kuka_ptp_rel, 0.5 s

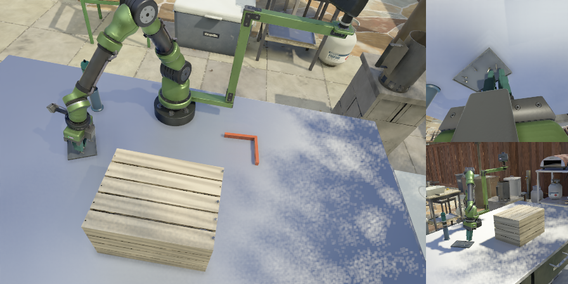R joints 25 24 -14 118 -17 37 -128, 287 -266 50, -1 -21 -98, 100 -5 0, 11. Camera 820 168 840, -64 1 -77, -13 98 12

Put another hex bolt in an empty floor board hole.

PTP_REL {A1 2.61, A2 4.56, A3 0.75, A4 -1.41, A5 1.86, A6 -3.85, A7 -0.29}
